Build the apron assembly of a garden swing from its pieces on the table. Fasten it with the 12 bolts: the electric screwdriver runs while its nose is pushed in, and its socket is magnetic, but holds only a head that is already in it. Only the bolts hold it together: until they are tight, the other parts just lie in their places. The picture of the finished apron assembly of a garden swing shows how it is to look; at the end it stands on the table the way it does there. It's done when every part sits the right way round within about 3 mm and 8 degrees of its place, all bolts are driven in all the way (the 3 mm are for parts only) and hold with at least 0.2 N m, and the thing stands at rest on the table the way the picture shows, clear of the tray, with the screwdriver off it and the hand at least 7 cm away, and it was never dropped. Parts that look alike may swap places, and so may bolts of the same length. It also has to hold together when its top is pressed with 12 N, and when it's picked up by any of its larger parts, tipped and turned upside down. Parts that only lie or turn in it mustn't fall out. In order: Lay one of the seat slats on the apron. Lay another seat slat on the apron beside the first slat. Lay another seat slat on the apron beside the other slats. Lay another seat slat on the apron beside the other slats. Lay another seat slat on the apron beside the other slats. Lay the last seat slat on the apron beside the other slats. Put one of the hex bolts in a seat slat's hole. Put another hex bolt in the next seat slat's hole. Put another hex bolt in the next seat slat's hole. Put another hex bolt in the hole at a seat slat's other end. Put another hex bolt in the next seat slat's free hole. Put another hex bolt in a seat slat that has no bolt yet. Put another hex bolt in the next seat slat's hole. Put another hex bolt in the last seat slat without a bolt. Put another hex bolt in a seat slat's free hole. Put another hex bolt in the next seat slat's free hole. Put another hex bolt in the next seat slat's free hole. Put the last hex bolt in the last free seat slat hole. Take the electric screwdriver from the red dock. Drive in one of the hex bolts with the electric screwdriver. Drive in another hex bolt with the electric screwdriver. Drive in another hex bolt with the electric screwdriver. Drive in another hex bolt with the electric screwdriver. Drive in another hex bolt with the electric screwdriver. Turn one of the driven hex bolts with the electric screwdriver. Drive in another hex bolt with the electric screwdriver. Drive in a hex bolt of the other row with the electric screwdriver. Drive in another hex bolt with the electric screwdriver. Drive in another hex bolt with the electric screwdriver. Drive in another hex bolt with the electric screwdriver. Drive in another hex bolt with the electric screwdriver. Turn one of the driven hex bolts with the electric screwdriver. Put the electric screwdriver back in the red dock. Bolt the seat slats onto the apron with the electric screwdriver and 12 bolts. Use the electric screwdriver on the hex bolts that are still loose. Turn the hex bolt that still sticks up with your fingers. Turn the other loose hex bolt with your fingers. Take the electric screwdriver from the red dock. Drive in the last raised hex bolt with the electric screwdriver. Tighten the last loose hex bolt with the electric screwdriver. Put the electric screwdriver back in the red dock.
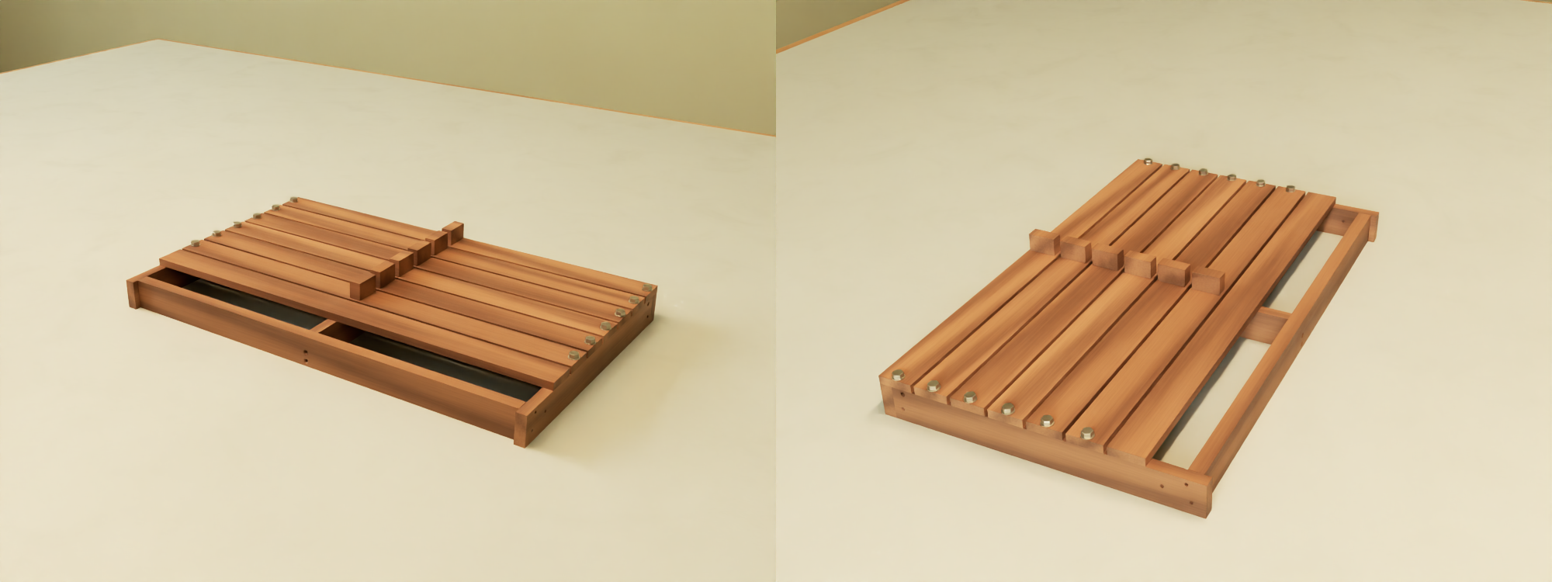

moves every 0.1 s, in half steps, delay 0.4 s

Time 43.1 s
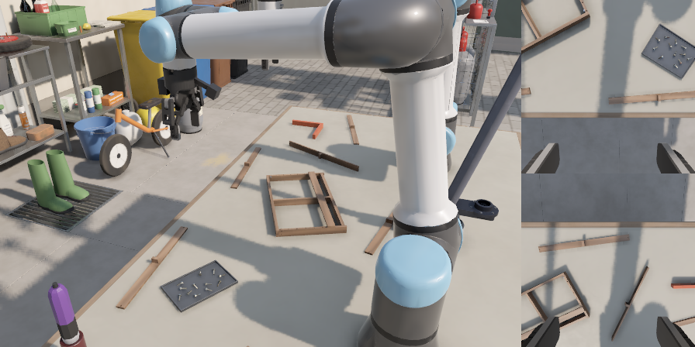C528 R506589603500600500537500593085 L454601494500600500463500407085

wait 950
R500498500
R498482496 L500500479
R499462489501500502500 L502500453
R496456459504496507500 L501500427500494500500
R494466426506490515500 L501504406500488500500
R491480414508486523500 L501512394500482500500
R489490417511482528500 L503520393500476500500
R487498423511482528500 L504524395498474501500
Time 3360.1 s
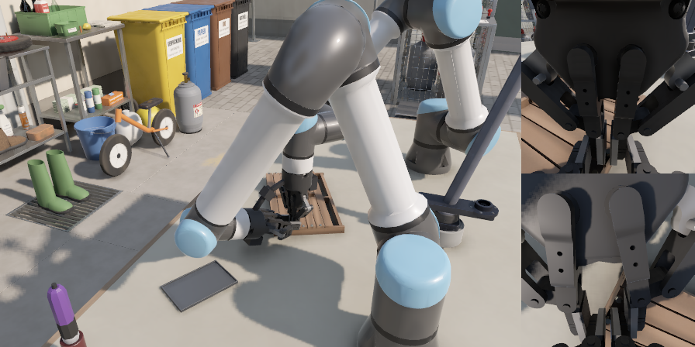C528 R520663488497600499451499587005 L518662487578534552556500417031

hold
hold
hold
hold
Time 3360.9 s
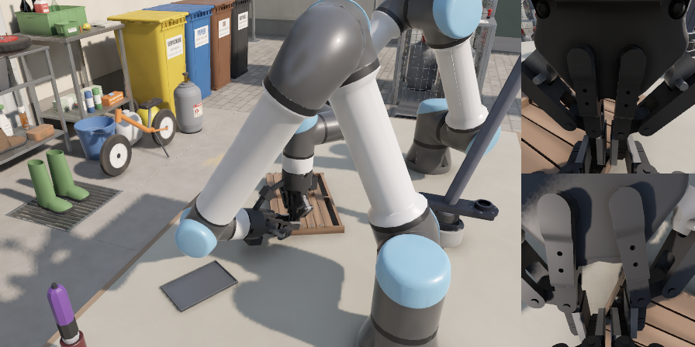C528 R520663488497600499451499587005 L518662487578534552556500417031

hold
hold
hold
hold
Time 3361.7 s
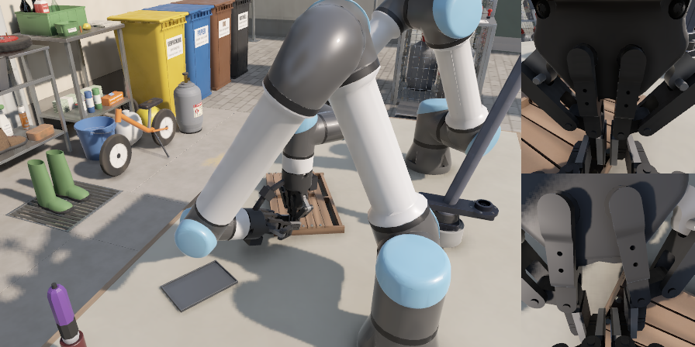C528 R520663488497600499451499587005 L518662487578534552556500417031

hold
hold
hold
hold
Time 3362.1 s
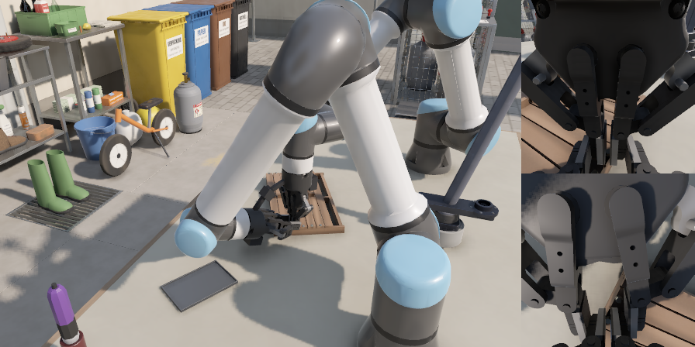C528 R520663488497600499451499587004 L518662487578534552556500417031

hold
hold
hold
hold
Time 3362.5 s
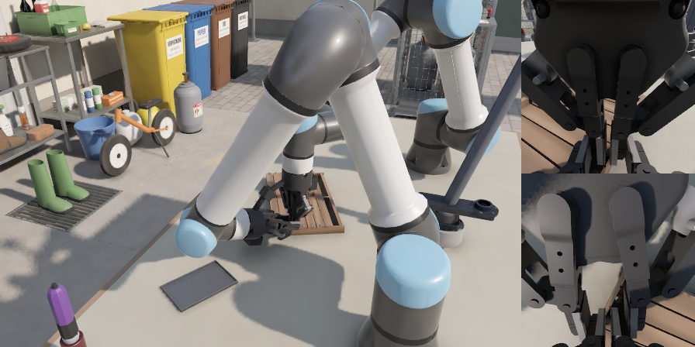C528 R520663488497600499451499587004 L518662487578534552556500417031

hold
hold
hold
hold
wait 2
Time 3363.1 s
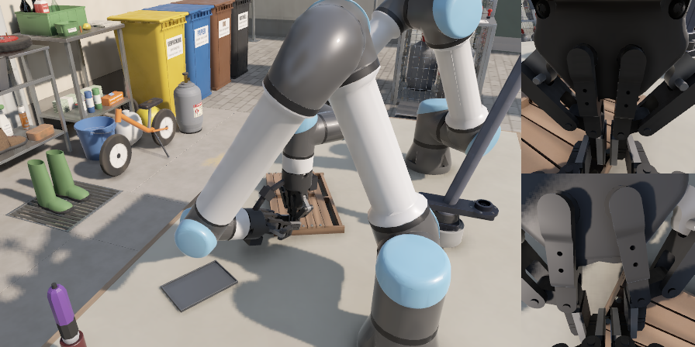C528 R520663488497600499451499587004 L518662487578534552556500417031

hold
hold
hold
hold
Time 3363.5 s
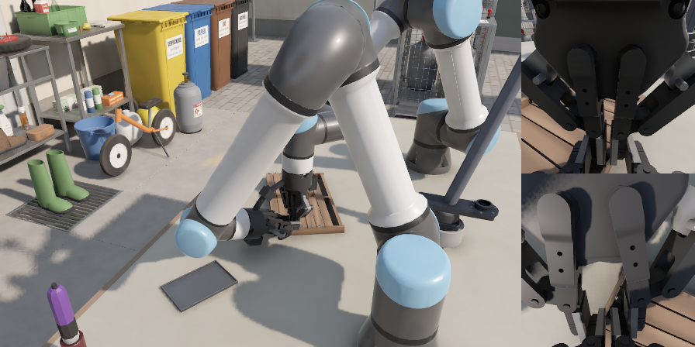C528 R520663488497600499451499587004 L518662487578534552556500417031

hold
hold
hold
hold
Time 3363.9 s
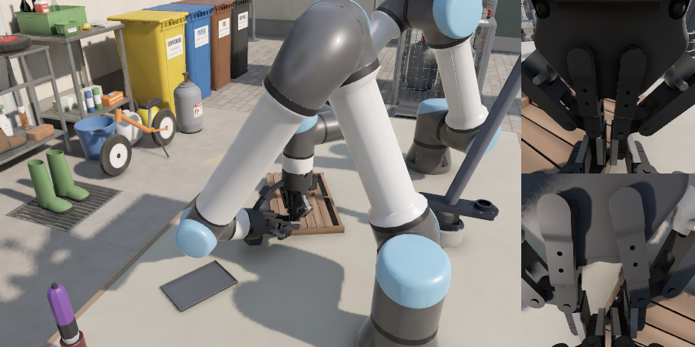C528 R520663488497600499451499587004 L518662487578534552556500417031

hold
hold
hold
hold
hold
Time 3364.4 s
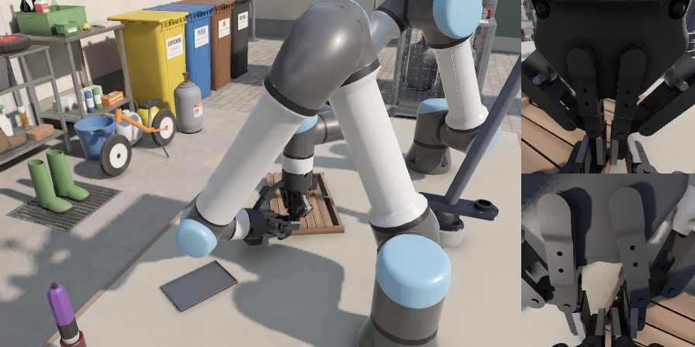C528 R520663488497600499451499587004 L518662487578534552556500417031

hold
hold
hold
hold
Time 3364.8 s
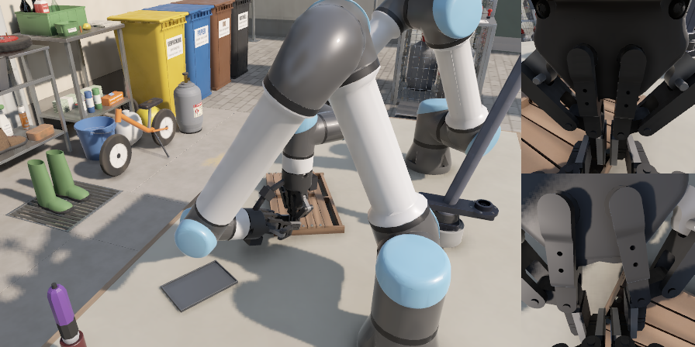C528 R520663488497600499451499587004 L518662487578534552556500417031

hold
hold
hold
hold
hold
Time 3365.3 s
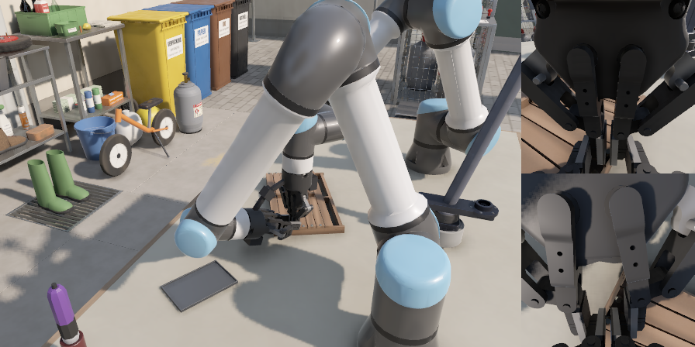C528 R520663488497600499451499587004 L518662487578534552556500417031

hold
hold
hold
hold
